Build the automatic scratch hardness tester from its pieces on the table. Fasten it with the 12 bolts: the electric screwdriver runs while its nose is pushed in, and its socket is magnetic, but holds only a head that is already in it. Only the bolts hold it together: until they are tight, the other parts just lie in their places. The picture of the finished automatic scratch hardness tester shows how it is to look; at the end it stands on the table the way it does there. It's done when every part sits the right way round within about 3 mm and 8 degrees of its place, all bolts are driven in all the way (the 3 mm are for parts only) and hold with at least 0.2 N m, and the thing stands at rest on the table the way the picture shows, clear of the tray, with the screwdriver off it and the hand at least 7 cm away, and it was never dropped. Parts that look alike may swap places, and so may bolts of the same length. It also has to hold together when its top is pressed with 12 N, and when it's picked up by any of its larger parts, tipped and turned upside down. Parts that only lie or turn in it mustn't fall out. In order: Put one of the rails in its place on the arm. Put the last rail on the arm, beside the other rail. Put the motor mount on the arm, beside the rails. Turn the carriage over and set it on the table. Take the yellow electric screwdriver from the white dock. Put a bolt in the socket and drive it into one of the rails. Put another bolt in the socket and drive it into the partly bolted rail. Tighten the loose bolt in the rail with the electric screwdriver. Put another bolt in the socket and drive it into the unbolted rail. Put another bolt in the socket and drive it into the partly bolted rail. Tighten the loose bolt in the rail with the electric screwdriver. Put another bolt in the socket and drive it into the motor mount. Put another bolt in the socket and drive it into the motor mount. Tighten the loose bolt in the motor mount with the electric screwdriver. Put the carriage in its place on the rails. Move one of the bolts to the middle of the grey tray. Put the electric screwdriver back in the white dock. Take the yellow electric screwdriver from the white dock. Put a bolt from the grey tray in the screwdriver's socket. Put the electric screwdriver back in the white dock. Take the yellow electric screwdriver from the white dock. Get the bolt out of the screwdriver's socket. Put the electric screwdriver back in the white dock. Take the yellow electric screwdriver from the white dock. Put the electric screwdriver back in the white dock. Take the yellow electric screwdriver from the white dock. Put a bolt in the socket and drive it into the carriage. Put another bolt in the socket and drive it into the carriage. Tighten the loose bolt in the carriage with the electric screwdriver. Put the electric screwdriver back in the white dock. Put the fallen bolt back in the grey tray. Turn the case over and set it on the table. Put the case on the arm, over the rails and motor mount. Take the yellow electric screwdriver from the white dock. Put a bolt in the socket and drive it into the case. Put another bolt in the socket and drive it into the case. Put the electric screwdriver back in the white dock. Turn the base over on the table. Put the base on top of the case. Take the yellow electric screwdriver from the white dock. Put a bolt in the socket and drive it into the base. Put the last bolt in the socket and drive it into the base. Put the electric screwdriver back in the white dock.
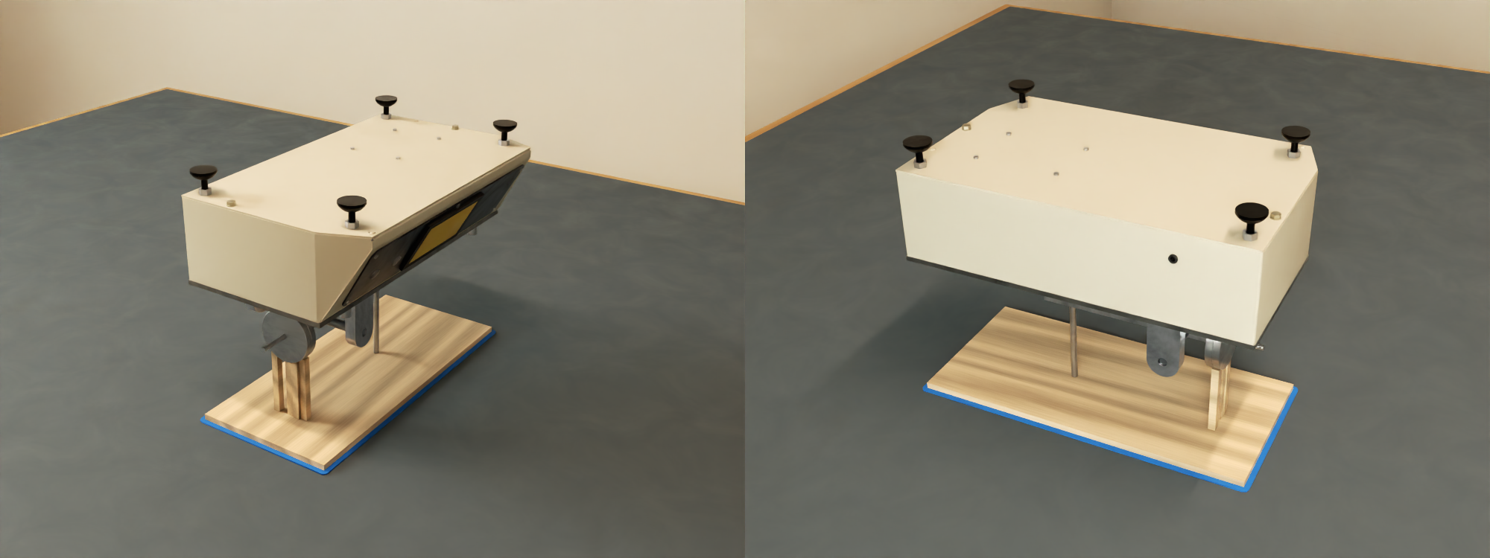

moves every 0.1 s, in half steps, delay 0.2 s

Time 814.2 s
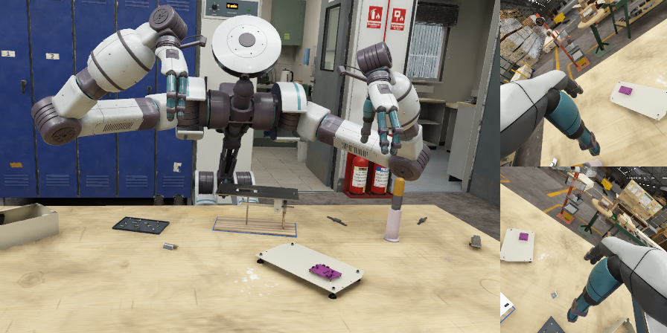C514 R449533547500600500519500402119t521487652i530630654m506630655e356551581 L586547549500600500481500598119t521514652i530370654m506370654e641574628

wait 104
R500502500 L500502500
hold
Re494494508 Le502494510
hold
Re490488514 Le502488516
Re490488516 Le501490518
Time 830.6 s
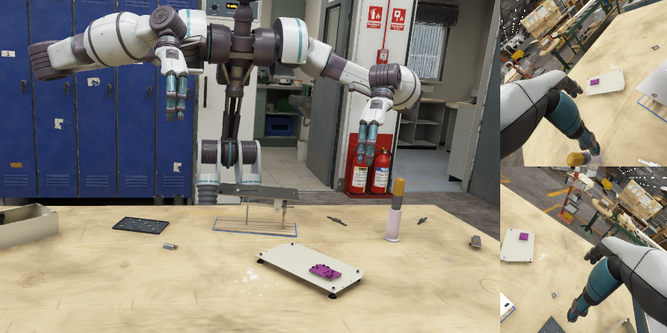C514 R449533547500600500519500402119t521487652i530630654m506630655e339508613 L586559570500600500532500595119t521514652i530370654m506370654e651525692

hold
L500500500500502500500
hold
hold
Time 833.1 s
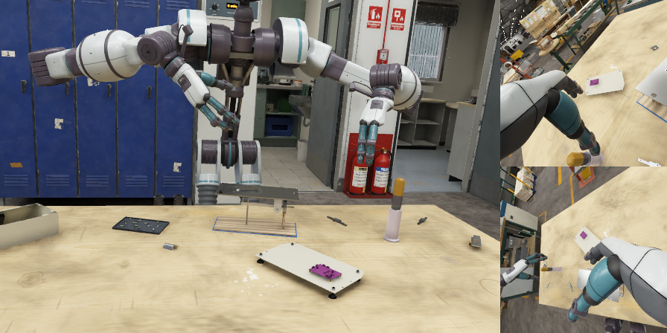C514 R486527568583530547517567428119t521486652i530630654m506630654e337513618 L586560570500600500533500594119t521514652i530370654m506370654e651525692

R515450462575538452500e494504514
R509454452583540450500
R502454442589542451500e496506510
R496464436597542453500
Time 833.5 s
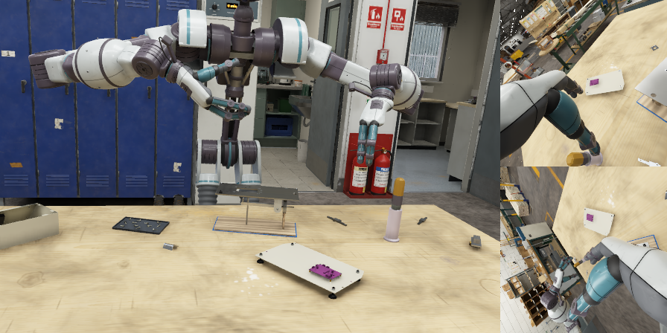C514 R491514561594479525529589464119t521486652i530630654m506630654e336515621 L586559570500600500533500594119t521514652i530370654m506370654e651525692

R492474436599538453500e500506502
R492488440599534453500
R494500446599530457500
R493510454599526457500
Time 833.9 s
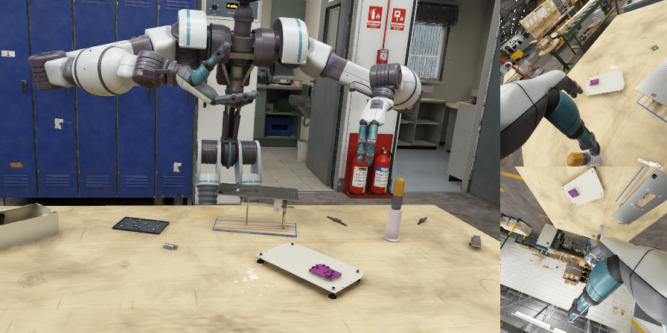C514 R489505545581448471557581515119t521486652i530630654m506630654e336516622 L586559570500600500533500595119t521514652i530370654m506370654e652525692

R493520460599524457500
R493532464599524457500
R489538466599526457500
R483548468599528457500
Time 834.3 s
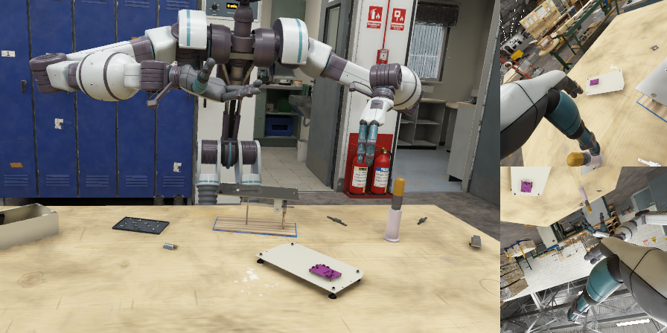C514 R487509533556467424582533546119t521486652i530630654m506630654e337518621 L587559570500600500533500595119t521514652i530370654m506370654e652525692

R475554467597530459500
R467556469589534462500
R457556471579536468500
R449556473571538474500
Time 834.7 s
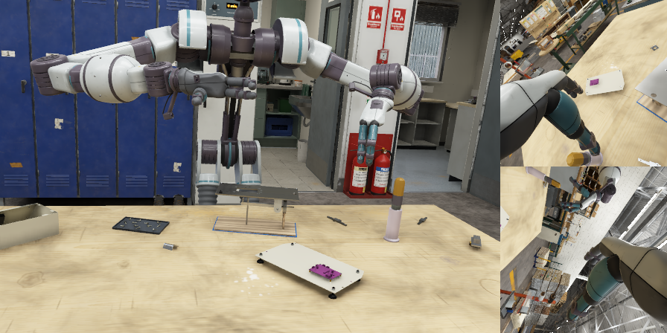C514 R481521525534517407592476529119t521486652i530630654m506630654e338520620 L587559570500600500533500595119t521514652i530370654m506370654e652525692

R443552476563536480500e496502510
R438552482556534486500e496506512
R436550490552532491500e494506514
R438550498548530495500e494504512
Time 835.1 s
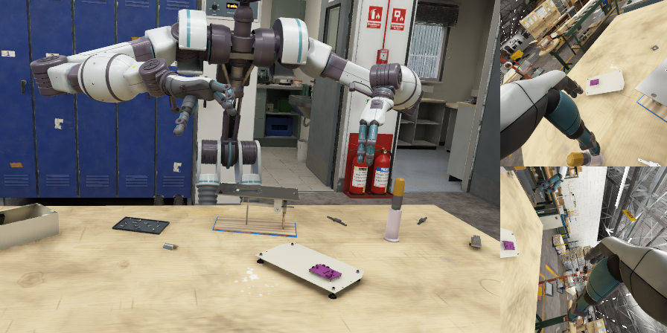C514 R470535520517557420588454486119t521486652i530630654m506630654e337520621 L587559570500600500533500595119t521514652i530370654m506370654e652525692

R444544506546528497500e494502512
R448544515544524497500e496502512
R453536521542520499500e494500512
R457536525540518499500e496502510 L500502500
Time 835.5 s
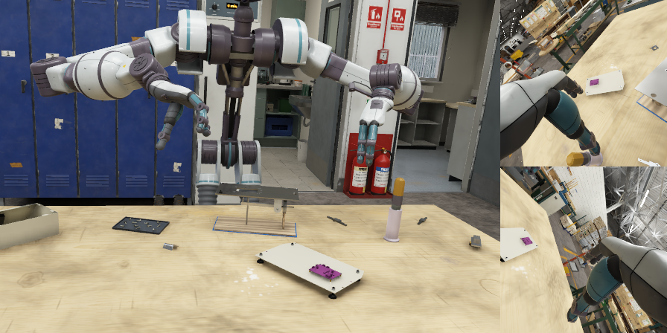C514 R456547521505582443579462453119t521486652i530630654m506630654e336521624 L586559570500600500533500594119t521514652i530370654m506370654e652525692

R463528529538516499500e496502508
R469526531534512499500
R473520531532510501500e496502506
R477516531530508501500
